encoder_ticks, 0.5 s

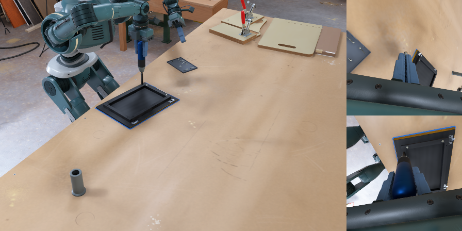R joints 125 22 -104 111 -59 80 2, 350 -36 196, 0 -1 -100, 99 -17 0, 35. L joints 98 75 -87 132 -98 56 79, 442 196 190, 56 -41 -72, 10 -83 55, 2. Torso joints 269. Base. Camera 1247 -1395 991, -39 72 -58, 88 48 2
3471,2294,864,3313,1373,2959,2074,35,3164,2897,1063,3547,929,2687,2942,2,269,0,0,2048

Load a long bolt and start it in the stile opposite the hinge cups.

3468,2294,861,3316,1368,2954,2076,0,3099,2940,1058,3566,929,2468,2717,0,269,0,0,2048
